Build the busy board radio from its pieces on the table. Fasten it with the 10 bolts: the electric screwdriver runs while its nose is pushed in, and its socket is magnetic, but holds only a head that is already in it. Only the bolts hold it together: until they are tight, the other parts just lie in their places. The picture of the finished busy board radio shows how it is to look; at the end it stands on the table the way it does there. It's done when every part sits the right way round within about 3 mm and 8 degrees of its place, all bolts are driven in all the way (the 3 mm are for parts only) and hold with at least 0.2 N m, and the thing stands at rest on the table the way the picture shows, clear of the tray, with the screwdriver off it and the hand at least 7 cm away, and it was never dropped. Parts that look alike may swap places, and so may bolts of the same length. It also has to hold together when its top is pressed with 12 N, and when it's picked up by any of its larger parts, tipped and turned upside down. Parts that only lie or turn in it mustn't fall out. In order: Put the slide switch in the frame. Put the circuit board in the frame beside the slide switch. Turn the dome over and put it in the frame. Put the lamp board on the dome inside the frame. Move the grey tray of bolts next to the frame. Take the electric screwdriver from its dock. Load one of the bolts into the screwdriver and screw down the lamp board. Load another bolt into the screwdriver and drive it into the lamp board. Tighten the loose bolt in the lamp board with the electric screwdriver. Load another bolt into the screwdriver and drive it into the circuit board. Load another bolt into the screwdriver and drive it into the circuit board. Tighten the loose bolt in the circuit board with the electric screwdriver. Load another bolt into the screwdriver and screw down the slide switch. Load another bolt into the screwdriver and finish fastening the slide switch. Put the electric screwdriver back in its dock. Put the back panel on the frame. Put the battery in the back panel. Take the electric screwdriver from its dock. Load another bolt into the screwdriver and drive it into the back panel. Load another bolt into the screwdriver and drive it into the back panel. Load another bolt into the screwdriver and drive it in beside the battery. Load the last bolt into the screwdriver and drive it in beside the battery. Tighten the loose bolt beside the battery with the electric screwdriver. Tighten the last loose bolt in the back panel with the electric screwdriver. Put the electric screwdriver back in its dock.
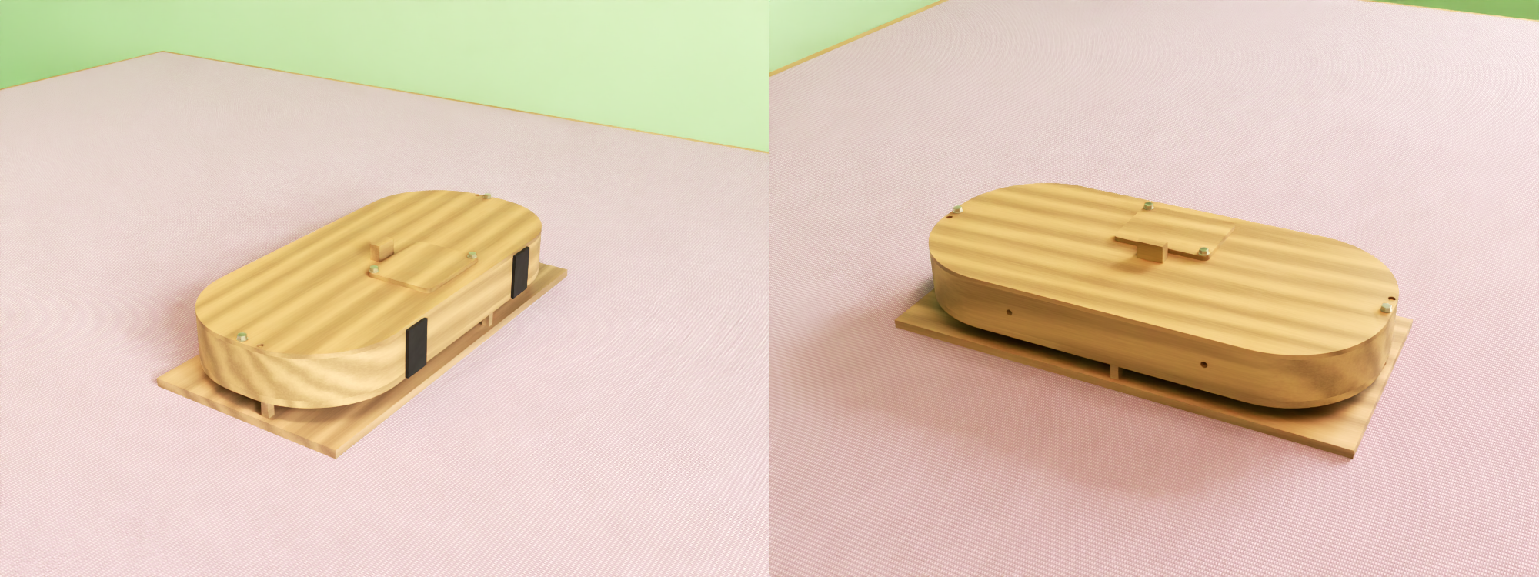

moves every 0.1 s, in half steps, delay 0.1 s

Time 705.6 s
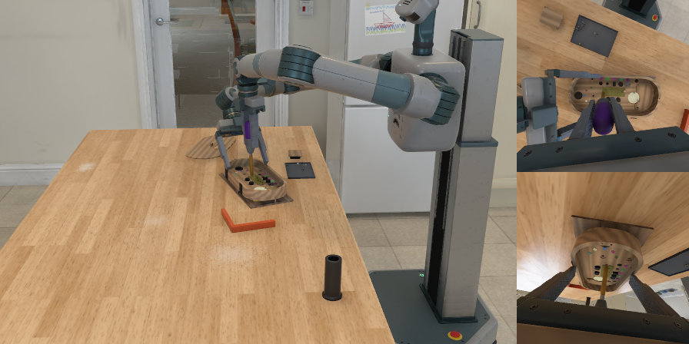C521 R492685744525570433593500536127e534635850 L495666741504600502553500415034e529583664

L501508498
hold
L501508498
L503508499
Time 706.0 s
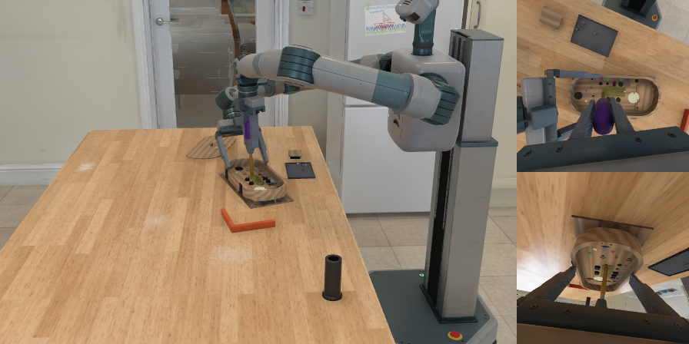C521 R492684744525570433593500536127e534635850 L495666741504600502552500415034e529583664

hold
hold
L501508498
hold
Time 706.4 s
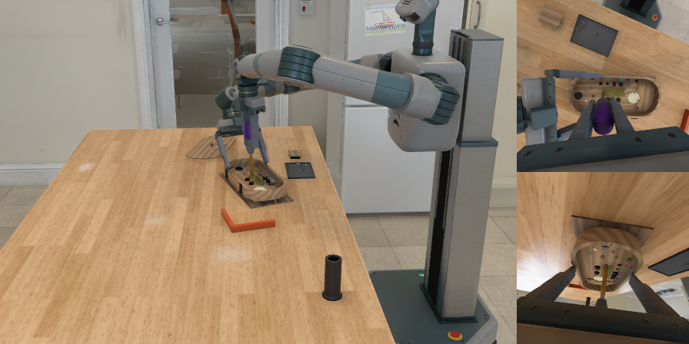C521 R492685744525570433593500536127e534635850 L495666741504600502553500415034e529583664

hold
hold
hold
hold
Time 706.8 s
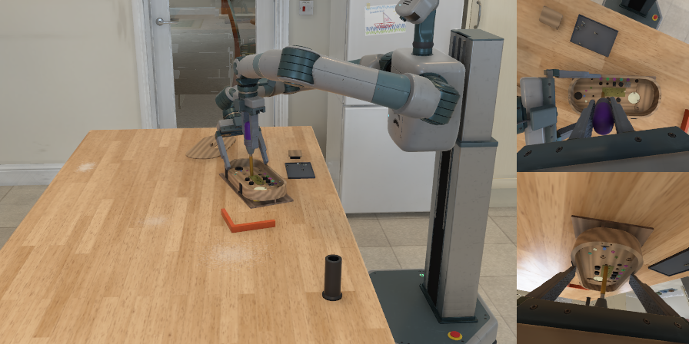C521 R492685744525570433593500536127e534635850 L495667741504600502553500415034e529583664

L501500498
L501496498
hold
L501498498
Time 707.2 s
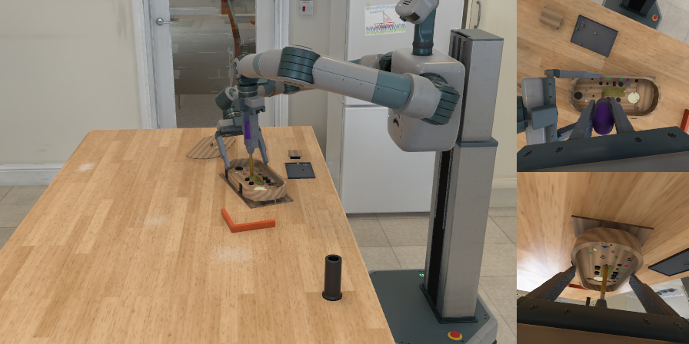C521 R492685744525570433593500536127e534635850 L495666741504600502553500415034e529583664

L501504498
L501508498
L500510500
L500510500
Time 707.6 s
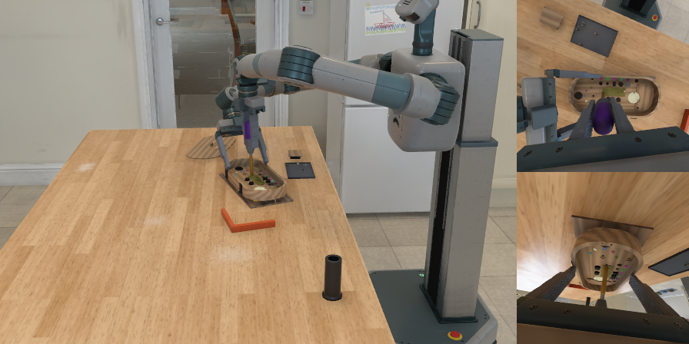C521 R492684744525570433593500536127e534635850 L495666741504600503552500415034e529583664

hold
hold
hold
hold
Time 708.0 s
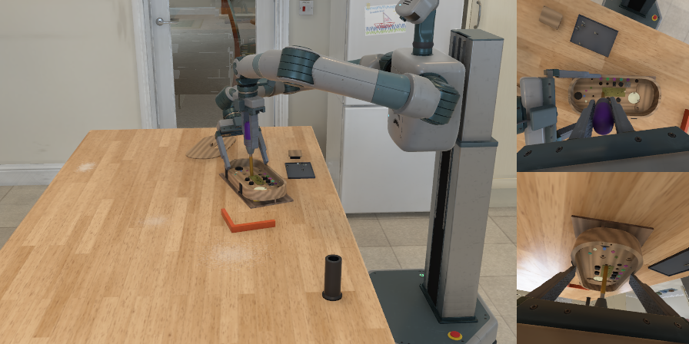C521 R492684744525570433593500536127e534635850 L495667741505600502553499415034e529583664

L501502498
L501498498
L501494498
hold
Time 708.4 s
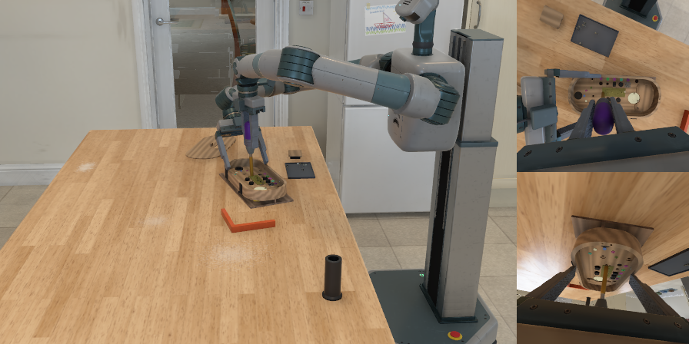C521 R492685744525570433593500536127e534635850 L495666741505600502553499415034e529583664

hold
hold
hold
hold
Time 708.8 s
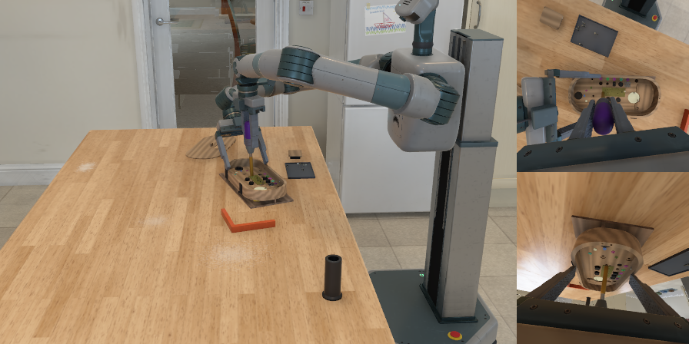C521 R491685744525570433593500536127e534635850 L495666741505600502553500415034e529583664

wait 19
L500498500
L500494500
L501488498
L502480497
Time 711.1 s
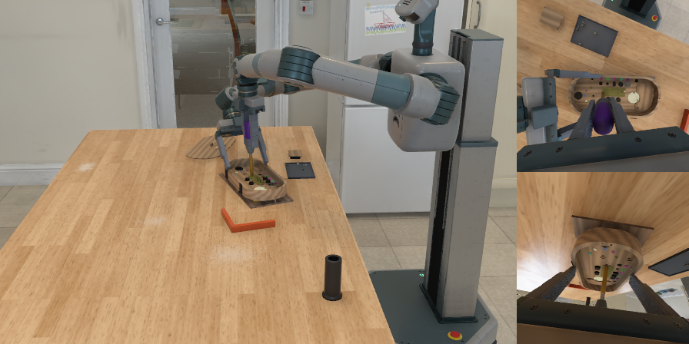C521 R491685744525570433593500536127e534635850 L495666741505600502552499415034e529583664

L508470491
L514464480
L522468466e513478468
L528470447
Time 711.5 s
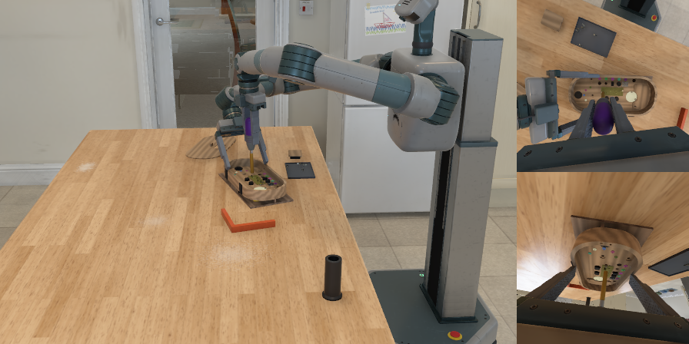C521 R491685744525570433593500536127e534635850 L496662740504600503552500415034e530581662

L535476435
L539484432
L537494438
L532506452
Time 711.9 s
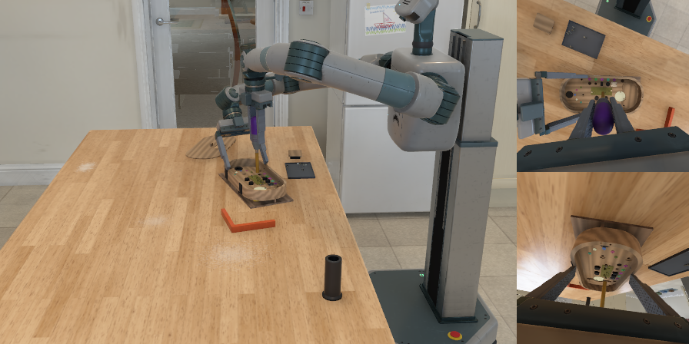C521 R491685744525570433593500536127e534634850 L501659730503600503552501415034e533577652

L523514467
L514516480
L508514491
hold
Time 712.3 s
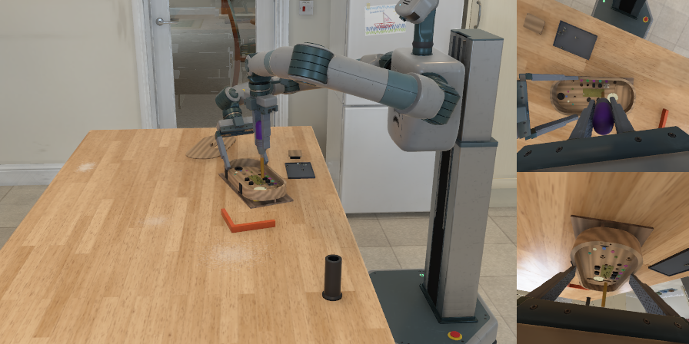C521 R491685744525570433593500536127e534634850 L504661724504600503552500415034e535578646

L504502498
hold
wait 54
L500496500
L500498500
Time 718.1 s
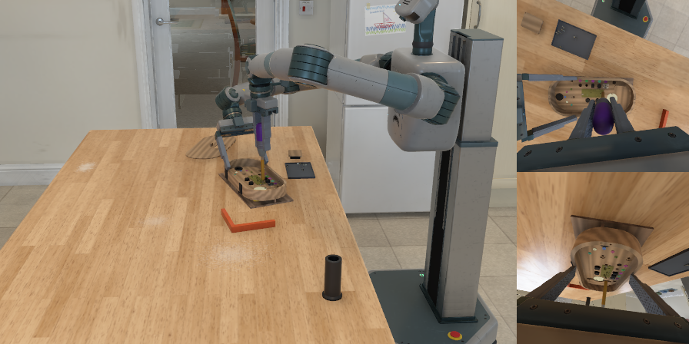C521 R491685744525570433593500536127e534634850 L504662724504600503552500415034e535579645

L500500500
L500502500
L502504501
L502504501
